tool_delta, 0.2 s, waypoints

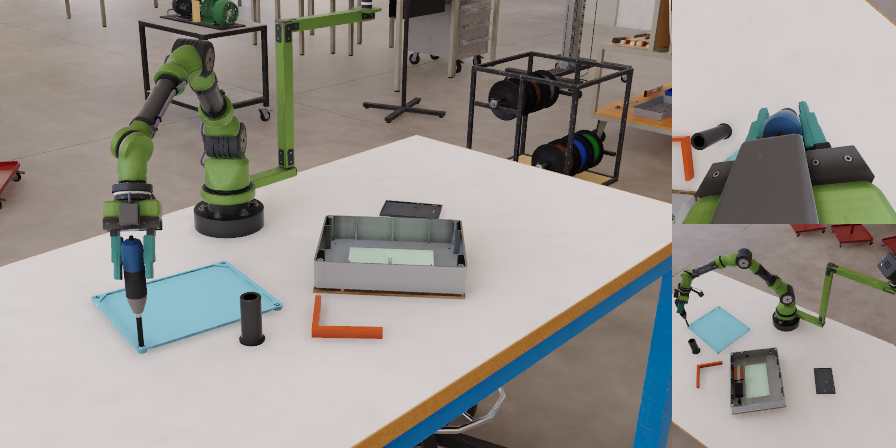R -346 641 1301, 4 88 -47, -100 0 -9, 42. Camera 803, 0 39 92, 100 0 0

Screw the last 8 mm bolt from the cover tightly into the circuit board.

R495500507500499500490
